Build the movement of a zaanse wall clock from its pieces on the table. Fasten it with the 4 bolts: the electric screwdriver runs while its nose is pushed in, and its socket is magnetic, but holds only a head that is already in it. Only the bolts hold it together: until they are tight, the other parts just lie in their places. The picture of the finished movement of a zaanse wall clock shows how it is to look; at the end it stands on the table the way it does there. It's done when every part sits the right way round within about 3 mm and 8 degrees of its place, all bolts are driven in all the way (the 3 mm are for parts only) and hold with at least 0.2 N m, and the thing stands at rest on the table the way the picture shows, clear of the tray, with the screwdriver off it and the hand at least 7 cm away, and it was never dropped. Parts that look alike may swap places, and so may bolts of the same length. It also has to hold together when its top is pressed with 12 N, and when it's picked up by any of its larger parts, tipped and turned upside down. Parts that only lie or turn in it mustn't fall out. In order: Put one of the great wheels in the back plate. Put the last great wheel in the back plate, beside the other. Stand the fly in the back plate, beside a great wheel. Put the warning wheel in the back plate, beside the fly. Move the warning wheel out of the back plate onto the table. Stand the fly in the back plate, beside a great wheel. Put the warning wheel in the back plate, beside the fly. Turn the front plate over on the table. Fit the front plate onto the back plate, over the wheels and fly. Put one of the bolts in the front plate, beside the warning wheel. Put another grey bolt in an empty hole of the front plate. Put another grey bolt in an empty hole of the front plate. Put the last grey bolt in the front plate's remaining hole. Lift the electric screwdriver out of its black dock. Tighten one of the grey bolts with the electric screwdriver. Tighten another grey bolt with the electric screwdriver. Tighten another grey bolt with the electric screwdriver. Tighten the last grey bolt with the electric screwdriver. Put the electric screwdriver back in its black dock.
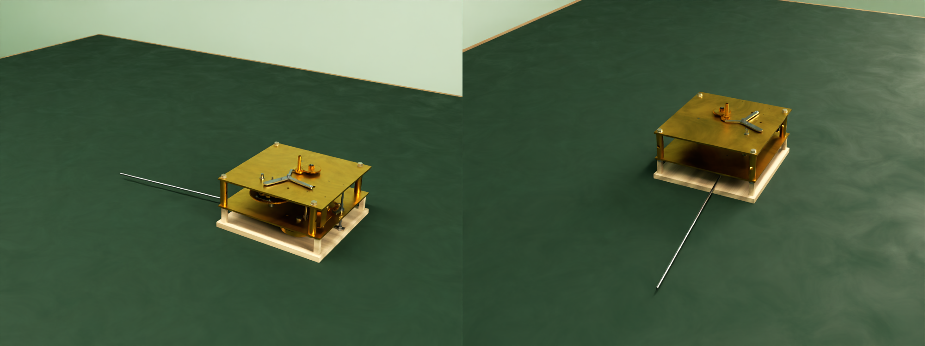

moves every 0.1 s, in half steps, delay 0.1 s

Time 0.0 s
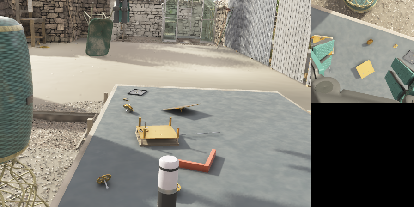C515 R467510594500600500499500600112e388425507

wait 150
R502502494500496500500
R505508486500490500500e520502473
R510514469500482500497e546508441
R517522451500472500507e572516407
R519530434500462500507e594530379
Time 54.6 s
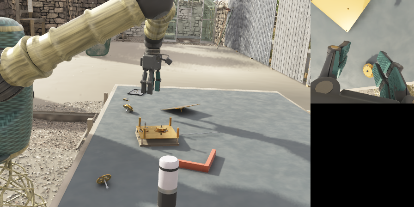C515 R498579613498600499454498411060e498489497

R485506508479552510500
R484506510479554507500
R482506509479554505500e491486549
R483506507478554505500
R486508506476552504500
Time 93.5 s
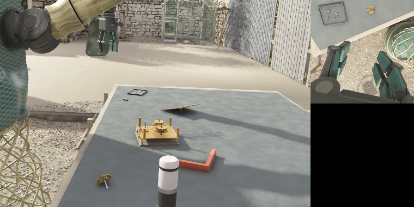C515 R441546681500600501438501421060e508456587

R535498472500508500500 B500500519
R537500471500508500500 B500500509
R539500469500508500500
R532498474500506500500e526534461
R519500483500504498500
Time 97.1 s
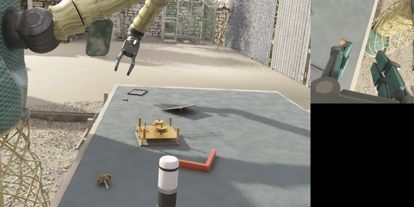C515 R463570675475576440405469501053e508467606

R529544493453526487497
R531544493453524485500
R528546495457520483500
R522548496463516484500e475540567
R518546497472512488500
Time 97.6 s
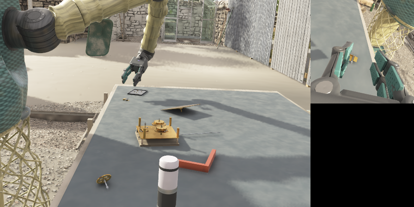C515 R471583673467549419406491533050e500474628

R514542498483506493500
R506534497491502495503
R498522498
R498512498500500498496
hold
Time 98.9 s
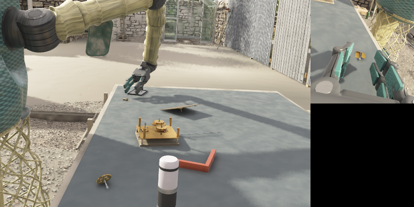C515 R474593673465540415407500538048e496482638

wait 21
R498500500500500500496
R497500496
R497502492500500500491
R496504488
R494506487500500500488
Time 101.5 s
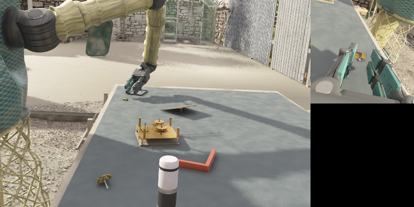C515 R473593672465540415407500538035e496482638

R491508485
R489508484500500500493
R491508481e510504488
R491508483
R493508485500500500497
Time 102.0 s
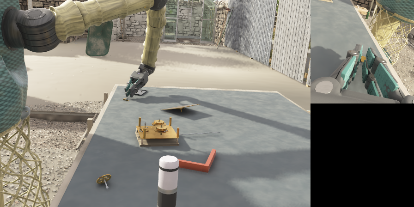C515 R471596667465540415408500538013e498483636

R494504489
R497502492
R497500494
R498500498
hold
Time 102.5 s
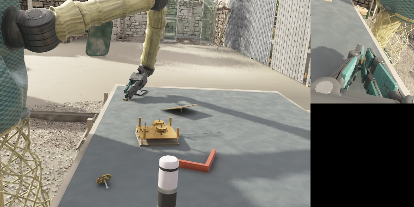C515 R470597665465540415407500538009e498483635

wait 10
R500500498
R498502498
R498504498
hold
R500502500
hold
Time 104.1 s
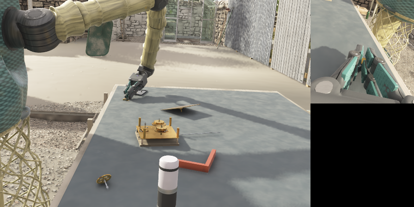C515 R470598665465540415407500538009e498483635

R498502500
hold
hold
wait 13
R498498498
R497498496502500502500
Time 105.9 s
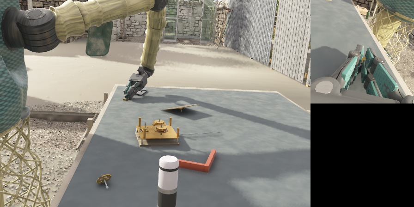C515 R470598665465540415407500538009e498483635

hold
R500498498500502500500
hold
hold
hold
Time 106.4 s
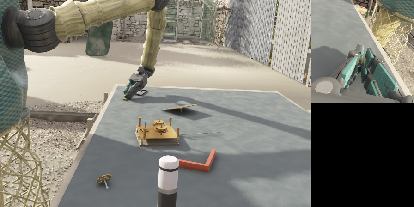C515 R470598664464541416408499539009e499483634

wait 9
R498498500500500500503
R498498500500500500503
R498500498500500500503
R500500498500500500496
hold
hold
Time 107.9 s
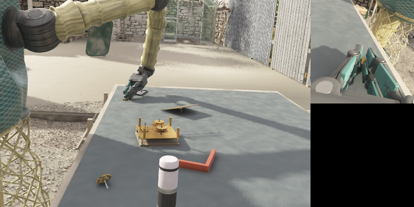C515 R470598664464540416408499539009e499483634

R498498500500500500497
hold
hold
hold
hold
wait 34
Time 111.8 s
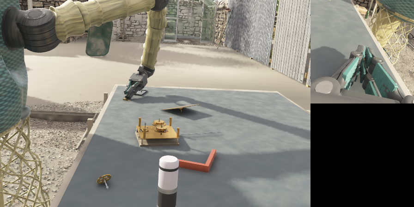C515 R470598664464540416408499539004e499483634

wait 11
R498496500
R500492500
R500482500
R500470500
R498460500
R498458498
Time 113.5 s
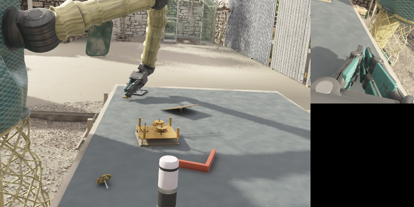C515 R470594664464541416408499539004e499481633

R498462498
R498472500e504488485
R500482500
hold
R498498500
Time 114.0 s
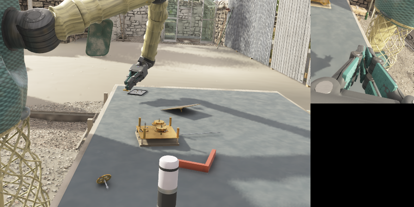C515 R470586664464541416408499539004e500476629

hold
hold
hold
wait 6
Re509508494
Re525526480
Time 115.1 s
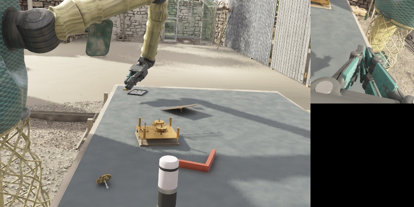C515 R470586664464540416408499539004e500476629

Re535538468
Re537546466
Re533546466
Re529546469
Re528546471
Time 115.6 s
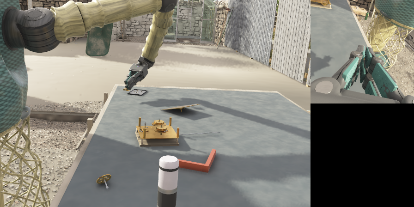C515 R470586664465541416408499539004e508486621

Re519532481
hold
hold
hold
hold
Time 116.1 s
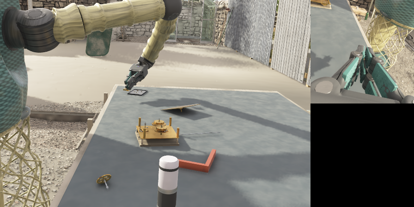C515 R470585664464540416408499539004e512492617

hold
hold
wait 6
R498496500
R500486500
R500472500e494474499
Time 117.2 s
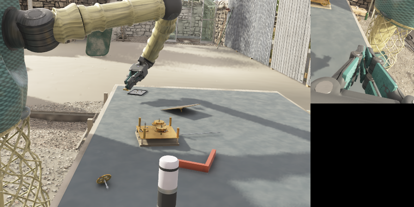C515 R470585664464540416408499539004e512492617

R498452500e484446503
R496434501e476426504
R496426499e468416505
R498430498e464418506
R500448500e470438505
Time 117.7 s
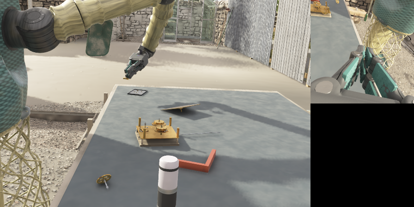C515 R470570664464541416408499539004e507477617

R500466502
R500484500e490484504
hold
hold
hold
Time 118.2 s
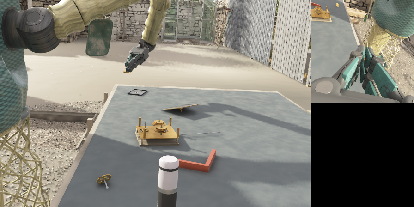C515 R470563664464541416408499539004e503467617

hold
hold
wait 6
R500498498 B500500497
R505498493 B500500491
R511500484500504500500 B500500485
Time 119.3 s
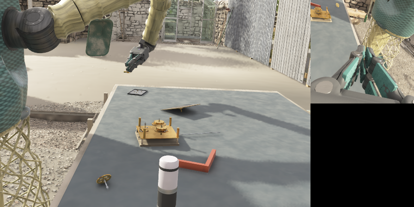C515 R472563662463540416408499540004e504467615

R516500477500506500500 B500500479
R519498474500506500500 B500500473
R519498474500504500500 B500500467
R516498474500504500500 B500500461
R516498475500506500500 B500500456
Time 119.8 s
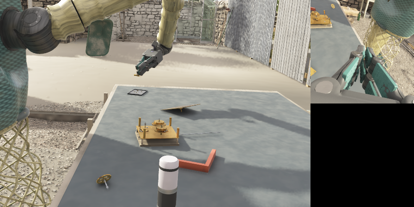C515 R486564642452540422415499552004e512468594

R515500473 B500500451
R512500473500504500500 B500500445
R510498475500504500500 B500500441
R509498474500504500500 B500500437
R506498477500504500500 B500500433
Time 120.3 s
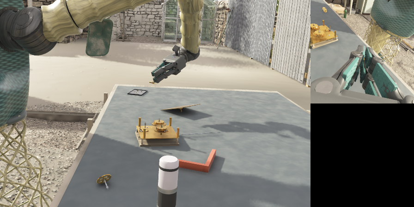C515 R506564603434541437431499572004e519469550

R505498479500504500500 B500500429
R502498480 B500500426
R502498482499502498500 B500500423
R500498484 B500500421
R498498486500502500500 B500500419
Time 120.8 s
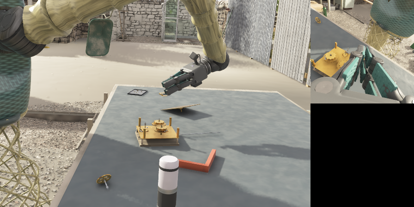C515 R515564549418541461457499590004e511469495

R497498489 B500500418
R497498492 B500500417
R496498495 B500500416
R497498498500502500500 B500500416
B500500417
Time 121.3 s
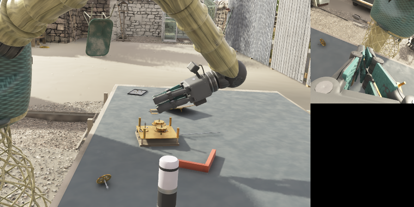C515 R505564491409541490489499599004e484469441

Re505492509 B500500418
R500498506498498499500 B500500419
R501498509 B500500420
R501498511500498500500 B500500423
R504498511 B500500426
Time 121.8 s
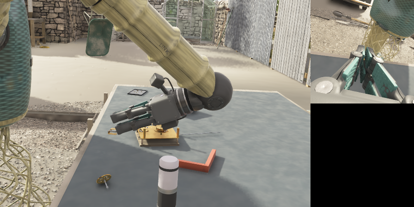C515 R480564444411541518520499598004e444468403

R508500513500498500500 B500500429
R511500513500496500500 B500500432
R512498514e516504507 B500500437
R514500514498498500500 B500500441
R517500515500496500500 B500500445
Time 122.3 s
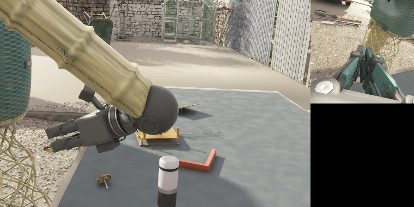C515 R451563414417541539542499591004e406468383

R518498516500496500500e521502508 B500500450
R519498517500496500500 B500500456
R522498518500496500500 B500500461
R525500519500494500500e529500510 B500500466
R525500518 B500500472
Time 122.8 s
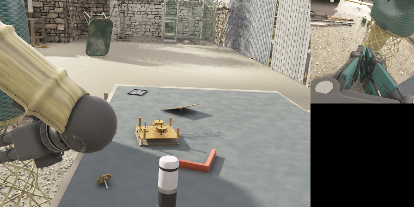C515 R432563400423540550554499584004e381468375

R526498518500496500500 B500500478
R529498518498494501500 B500500485
R530498520498494501500e533500510 B500500491
R530498520500494500500
R524500515
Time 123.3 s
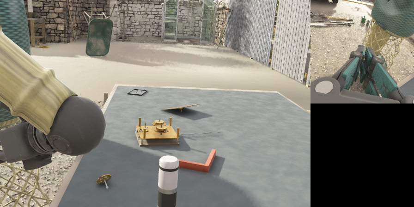C515 R430563399424540551555500583004e377467375

R519500512500498500500
R512498511500498500500
hold
hold
hold
hold
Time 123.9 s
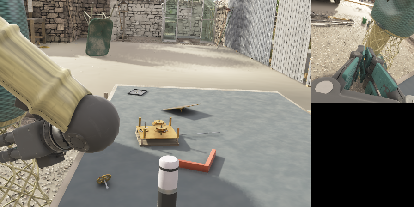C515 R434563402423540549553499585004e383467377

hold
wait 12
R504500511501500496500
R508502525503498490500
R517502543505496484500
R523504560505496477500e490498497
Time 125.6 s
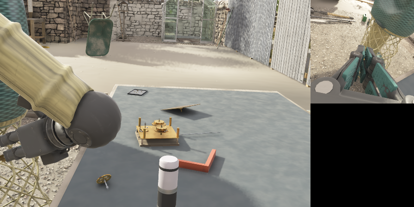C515 R435564405424543549552495585004e382467377

R528506577506496468500
R534508586509494463500
R537508591508492461500e494498500
R538508593508492461500
R536508593508492461500
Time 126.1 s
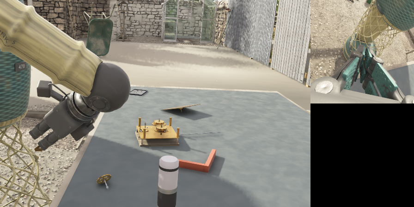C515 R444566427437562547541475588004e381465378

R538506593505492460500e503498501
R538506593505490460500
R535506591506488462500
R537508591504488461500e518494511
R540508592504488461500
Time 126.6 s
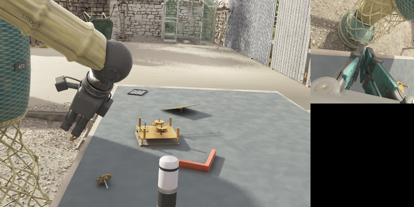C515 R454568452457578545519459589004e385463380

R537506591502486461500
R536506593502486461500e533484523
R536506593502486461500
R537508591500486462500e543478534
R539506590498486463500
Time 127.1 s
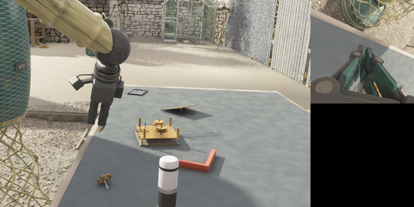C515 R465571478481589541490457590004e395459386

R538506593496484463500e552464554
R536506593495484461500
R536506593495484461500
R535504591493482462500e560434602
R535506590492482465500e560446602
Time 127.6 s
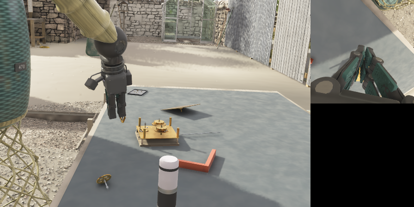C515 R475573503507593535463469588004e411447405

R534506586491486467500e554460598
R531504578492486469500e550470591
R530506576492486469500e547470596
R530510574490486472500e548478598
R528514569491488474500
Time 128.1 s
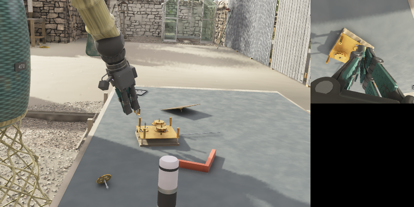C515 R484575527531591529443493582004e429436437

R523516554493492479500
R515518531495494487500
R510516516
R504512507501500496500
R501504502
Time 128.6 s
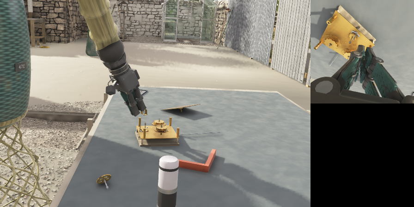C515 R488579535539588527439503579004e436441442

hold
hold
hold
hold
hold
